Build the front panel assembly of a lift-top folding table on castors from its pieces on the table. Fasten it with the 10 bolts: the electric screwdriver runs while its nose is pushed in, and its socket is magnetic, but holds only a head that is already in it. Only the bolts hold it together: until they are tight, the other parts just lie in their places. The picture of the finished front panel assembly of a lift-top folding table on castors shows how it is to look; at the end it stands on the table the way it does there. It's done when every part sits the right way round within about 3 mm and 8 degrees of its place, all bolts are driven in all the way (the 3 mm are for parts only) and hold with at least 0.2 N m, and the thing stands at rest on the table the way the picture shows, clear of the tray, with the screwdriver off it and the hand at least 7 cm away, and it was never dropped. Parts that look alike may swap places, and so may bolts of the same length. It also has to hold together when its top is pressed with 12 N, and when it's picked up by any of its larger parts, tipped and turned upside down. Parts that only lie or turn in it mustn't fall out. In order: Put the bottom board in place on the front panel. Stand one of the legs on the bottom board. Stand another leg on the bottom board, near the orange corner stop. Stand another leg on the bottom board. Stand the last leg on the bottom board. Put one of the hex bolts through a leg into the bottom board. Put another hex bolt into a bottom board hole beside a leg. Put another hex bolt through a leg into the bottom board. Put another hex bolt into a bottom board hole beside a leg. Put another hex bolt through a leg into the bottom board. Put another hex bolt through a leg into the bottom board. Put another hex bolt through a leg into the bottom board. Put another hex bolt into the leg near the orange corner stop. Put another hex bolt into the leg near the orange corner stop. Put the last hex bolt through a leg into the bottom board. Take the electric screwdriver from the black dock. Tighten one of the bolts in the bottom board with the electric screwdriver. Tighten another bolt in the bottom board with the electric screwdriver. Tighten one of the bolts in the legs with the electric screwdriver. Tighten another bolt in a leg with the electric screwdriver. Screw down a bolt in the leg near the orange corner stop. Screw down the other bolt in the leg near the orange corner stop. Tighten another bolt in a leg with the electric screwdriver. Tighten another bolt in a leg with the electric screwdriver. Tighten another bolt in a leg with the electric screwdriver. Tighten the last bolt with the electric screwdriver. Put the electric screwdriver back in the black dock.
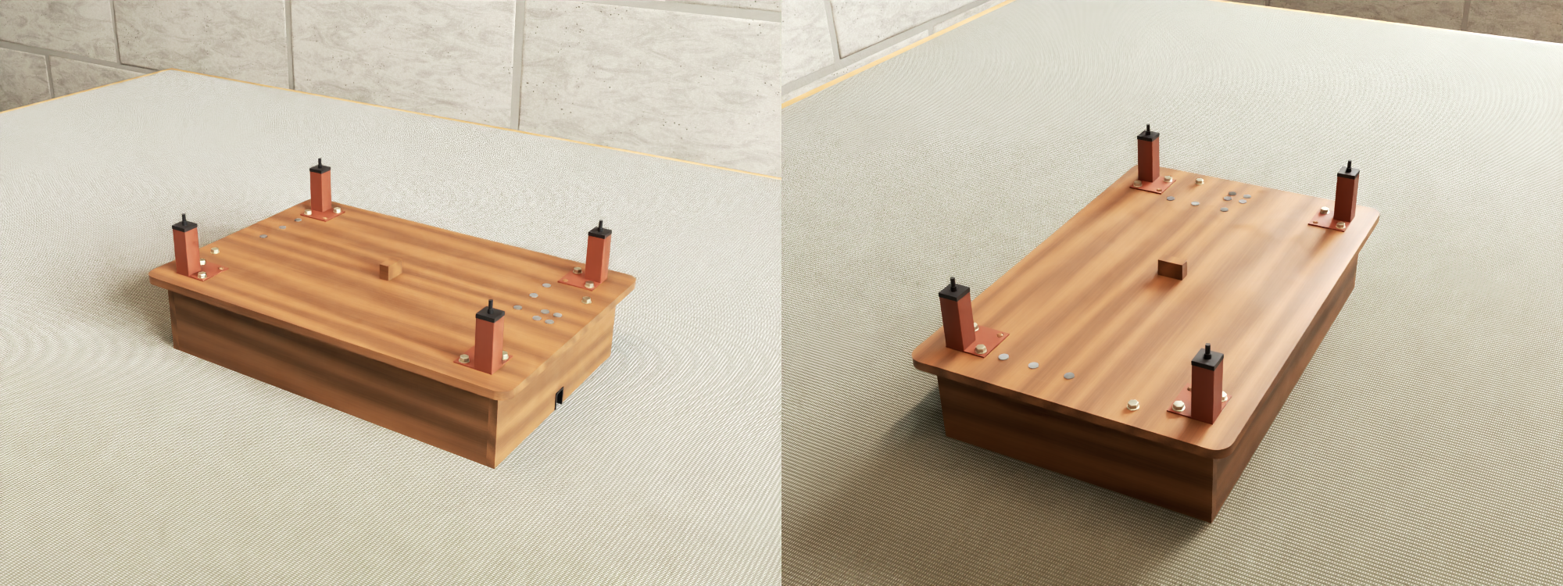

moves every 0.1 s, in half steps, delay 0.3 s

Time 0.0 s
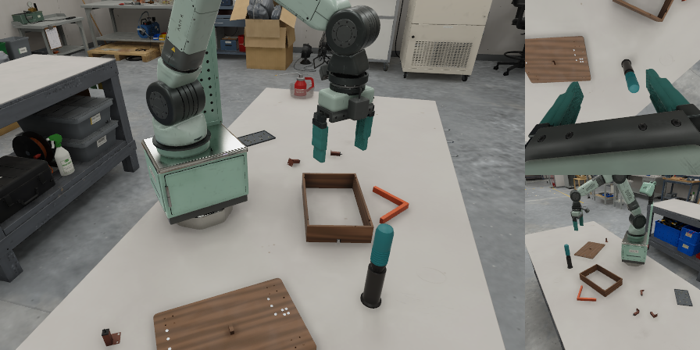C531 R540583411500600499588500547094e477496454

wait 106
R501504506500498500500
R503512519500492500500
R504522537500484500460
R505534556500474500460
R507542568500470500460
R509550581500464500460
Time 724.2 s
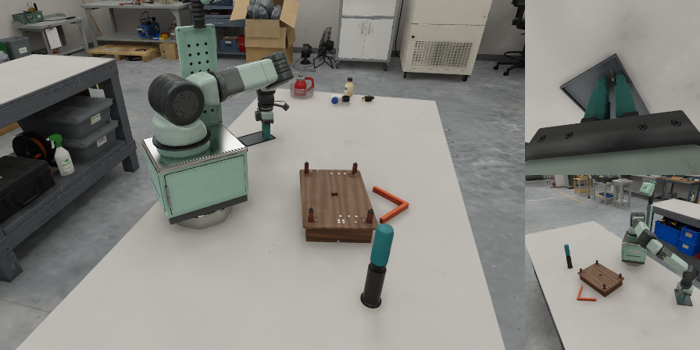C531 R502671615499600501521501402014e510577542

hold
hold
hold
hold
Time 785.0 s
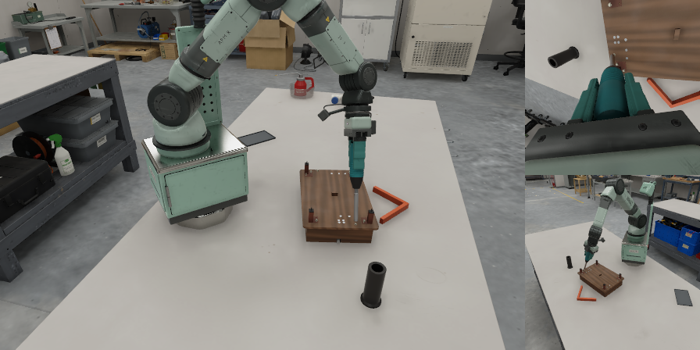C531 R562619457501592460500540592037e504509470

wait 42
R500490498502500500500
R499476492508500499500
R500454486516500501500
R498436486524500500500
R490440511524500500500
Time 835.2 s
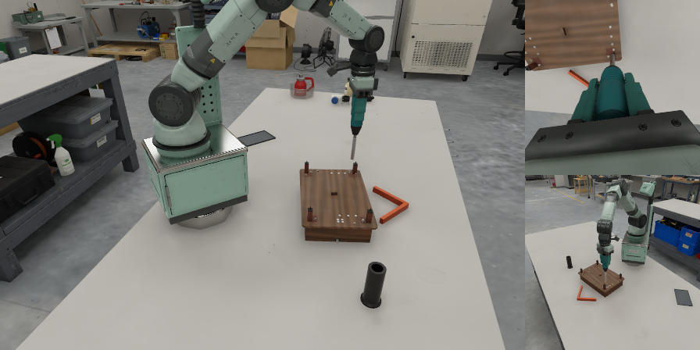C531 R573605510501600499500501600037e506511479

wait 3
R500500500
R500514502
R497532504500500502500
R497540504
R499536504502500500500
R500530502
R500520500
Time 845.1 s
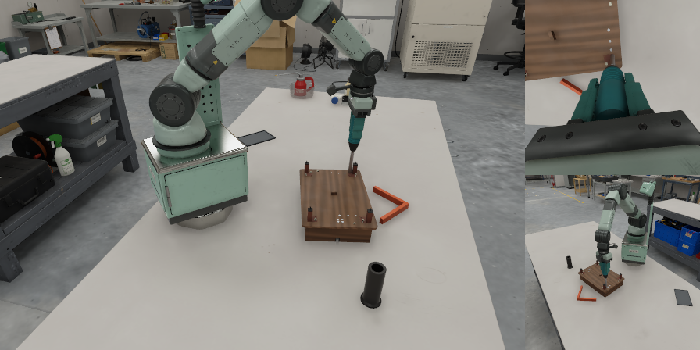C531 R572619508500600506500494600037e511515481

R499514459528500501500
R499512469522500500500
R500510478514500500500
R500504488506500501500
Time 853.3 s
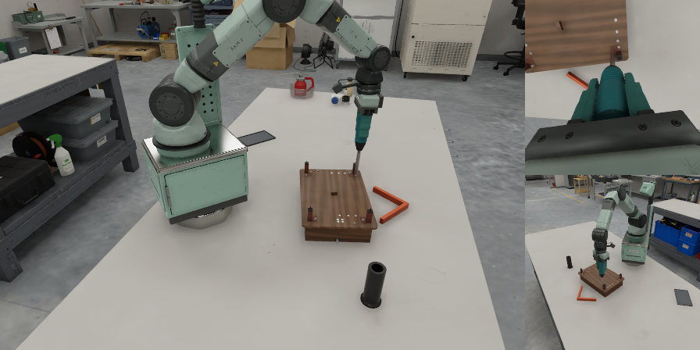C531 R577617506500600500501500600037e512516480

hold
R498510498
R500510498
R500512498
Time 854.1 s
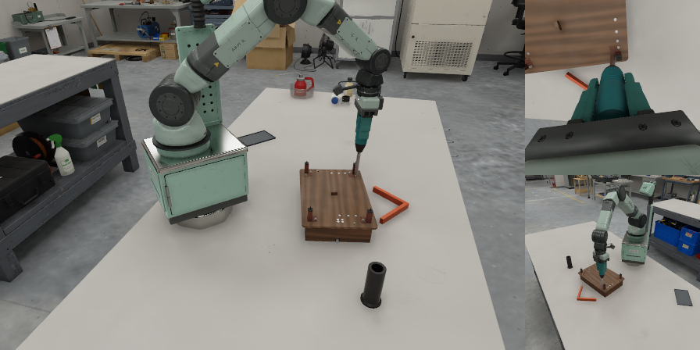C531 R577619506500600500501500600037e513517480

R498514500
hold
R498514498
R498514498
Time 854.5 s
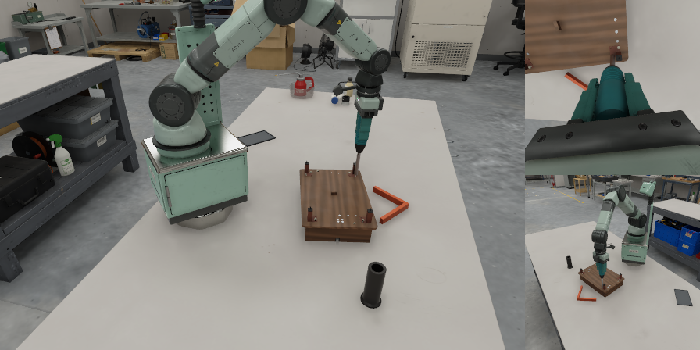C531 R577619506500600500501500600037e513517480

hold
R498516498
hold
R498514498
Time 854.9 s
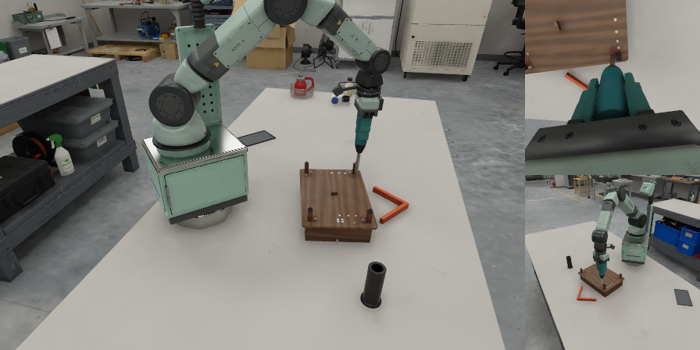C531 R577619506500600500501500600037e513517480

hold
hold
R498514500
hold
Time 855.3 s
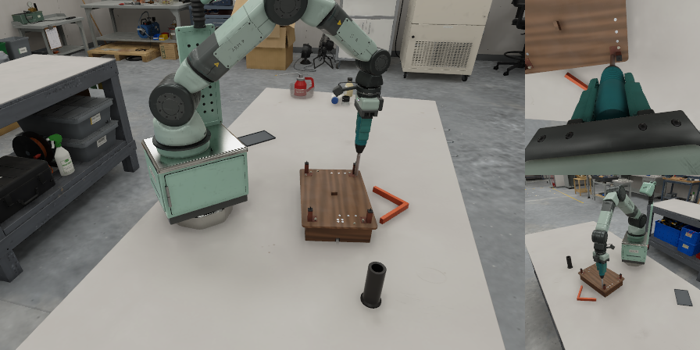C531 R577619506500600500500500600037e513518480

R498516498
hold
R498514498
hold
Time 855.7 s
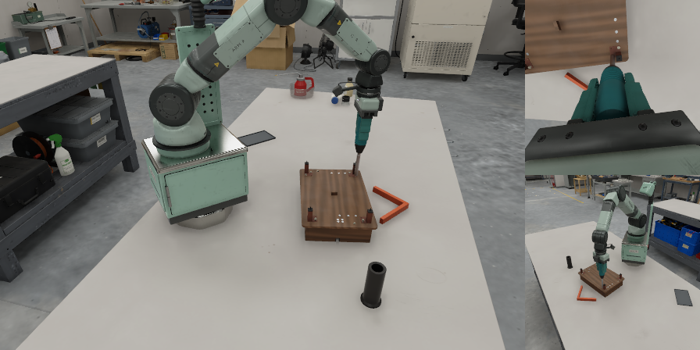C531 R577619506500600500500500600037e513518480

hold
R498514498
hold
R498516498
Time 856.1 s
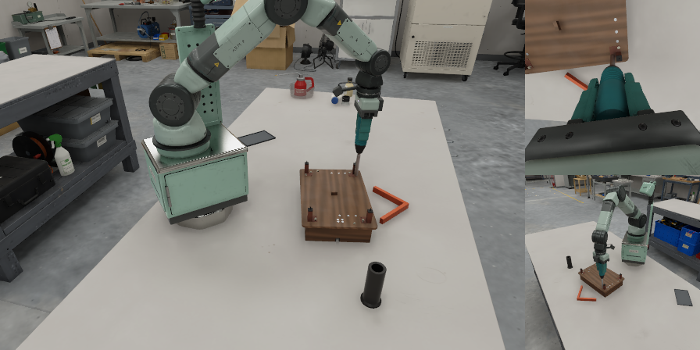C531 R577620506500600500500500600037e513518480

hold
R498514500
hold
R498514498
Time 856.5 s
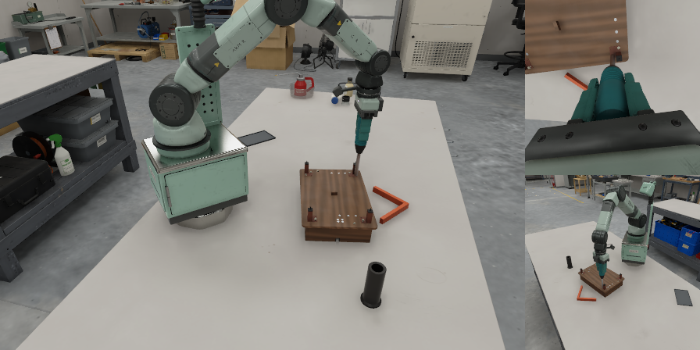C531 R577620506500600500500500600037e513518480

R498514498
hold
hold
R498514498
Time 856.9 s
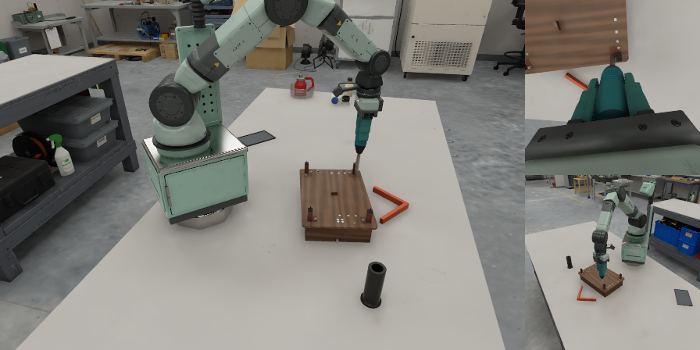C531 R577620506500600500500500600037e513518480

hold
R498516498
hold
R498514498
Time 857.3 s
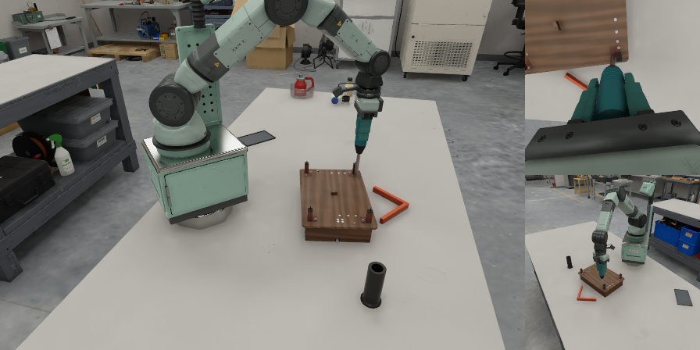C531 R577620506500600500500500600037e513518480

hold
hold
hold
hold
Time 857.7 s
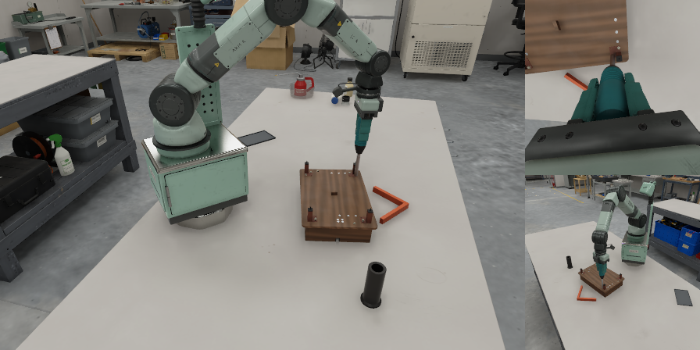C531 R577620506500600500500500600037e513518480

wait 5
Re501502520
hold
hold
R499508496500500500500
R499500494504500499500
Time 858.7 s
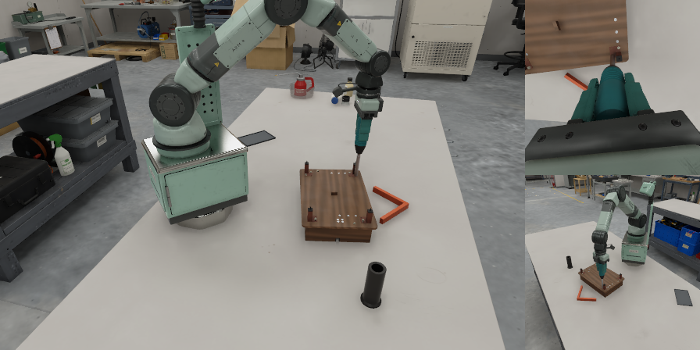C531 R577620506500600500500500600037e513517482

R499498482512500500500
R501504472520500499500
R500508462528500501500
R499510459530500501500
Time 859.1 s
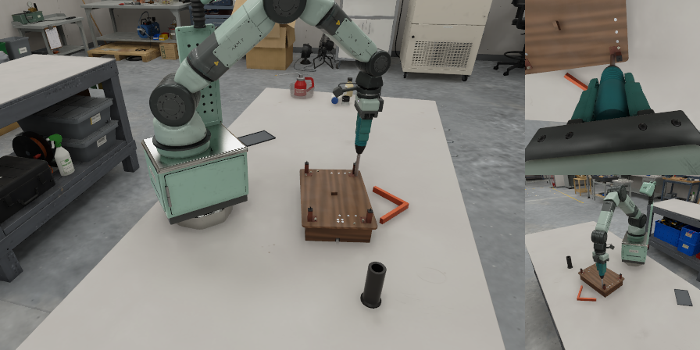C531 R577619505500600503500497600037e512517479

R499512459531500499500
R498514463528500501500
R501510472520502501500
R499508482514502500500
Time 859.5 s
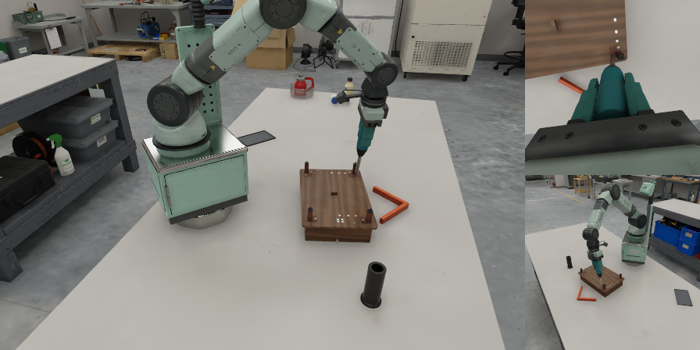C531 R577620496500597526500474597037e512519461

R499502492506500499500
R500494498
R500488502496500499500
R501482504496500499500
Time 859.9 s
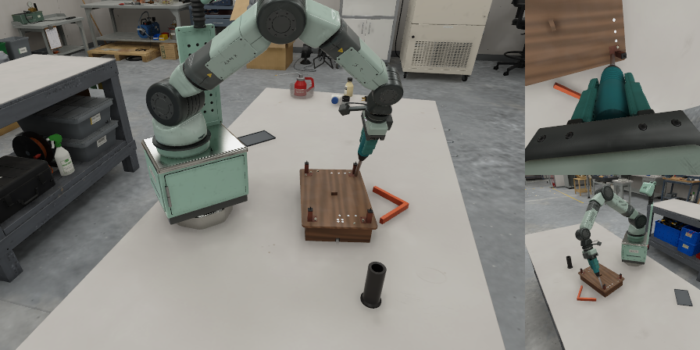C531 R577622491500591541501459591037e511522451

R501486504
hold
hold
hold
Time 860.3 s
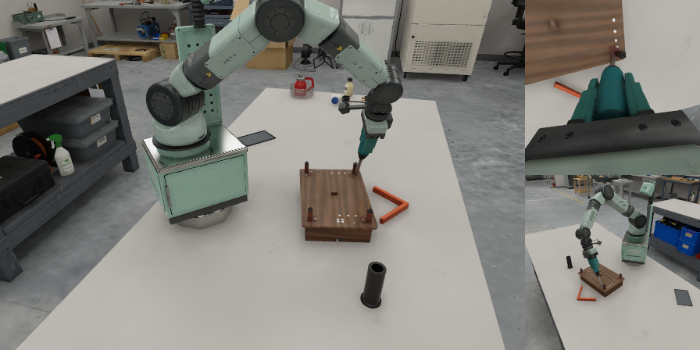C531 R577620492500592539500461592037e511521453

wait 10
R500494500498500500500
R499480506492500501500
R498462512486500500500
R498440512478500498500
R498426502470498499500
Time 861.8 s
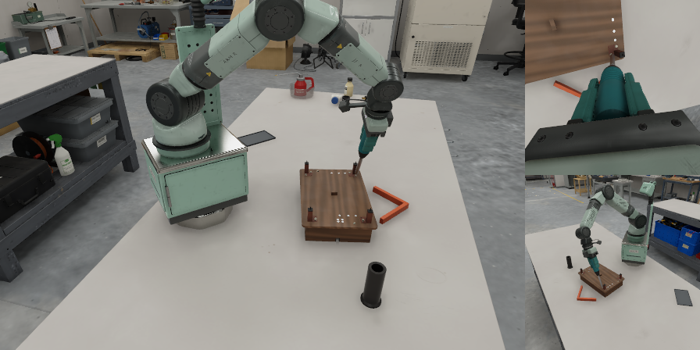C531 R577619492500592538500462592037e511520454

R497444457474500500500
R497474408482500499500
R495488384484500499500
R492490385484500499500
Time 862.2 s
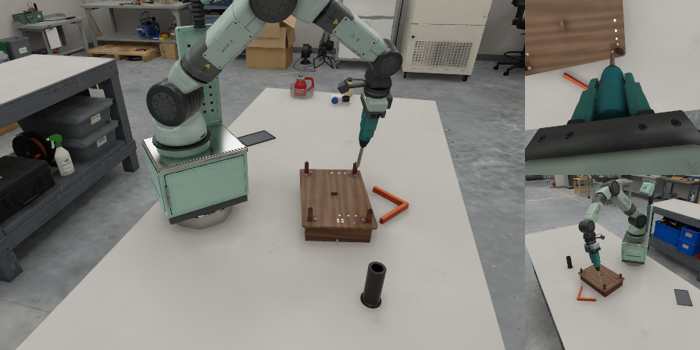C531 R576607493500598522499478598037e506512464

R495490394486500500500
R496490402488500500500
R495494418490502500500
R496498435492502499500
